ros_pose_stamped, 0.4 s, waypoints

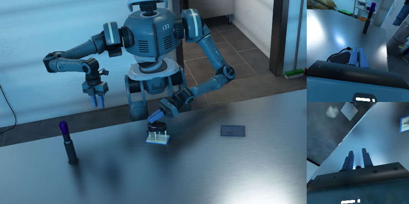R 372 -337 172, 0 0 -100, 52 85 0, 26. L 470 -109 100, 33 -91 -24, -94 -34 0, 6. Base. Camera 1921 -257 1130, -84 10 -54, 18 98 -10
right_pose: {position: {x: 0.3716, y: -0.3370, z: 0.1719}, orientation: {x: 0.271, y: 0.963, z: 0.001, w: 0.000}}
right_gripper: {position: 0.0260}
left_pose: {position: {x: 0.4699, y: -0.1091, z: 0.1004}, orientation: {x: 0.644, y: -0.451, z: 0.504, w: 0.357}}
left_gripper: {position: 0.0060}
base: {forward: 0.0000, left: 0.0000, turn_left: 0.000}

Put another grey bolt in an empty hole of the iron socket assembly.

right_pose: {position: {x: 0.3717, y: -0.3371, z: 0.1718}, orientation: {x: 0.270, y: 0.963, z: 0.008, w: -0.002}}
left_pose: {position: {x: 0.4677, y: -0.1072, z: 0.0999}, orientation: {x: 0.646, y: -0.454, z: 0.502, w: 0.354}}
left_gripper: {position: 0.0002}
base: {forward: 0.0000, left: 0.0002, turn_left: 0.000}
